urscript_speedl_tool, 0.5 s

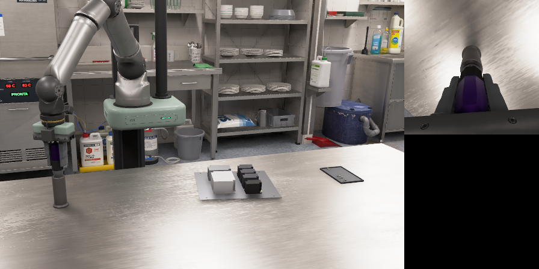R -435 448 1182, 0 100 0, 99 0 -17, 31. Base. Camera 595, 0 29 96, 100 -2 0

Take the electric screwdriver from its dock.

speedl(in_tool([0.005, 0.004, -0.156, 0.00, 0.00, -0.03]), a=5)
rq_move(207)
set_base([0.000, 0.000, 0.000])
